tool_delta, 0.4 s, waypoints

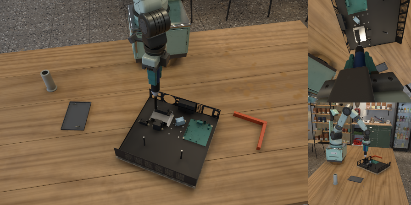R -11 663 673, -1 100 0, -41 0 -91, 32. Camera 892, -2 76 64, 100 2 0

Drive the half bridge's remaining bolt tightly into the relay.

R501499502500499470469
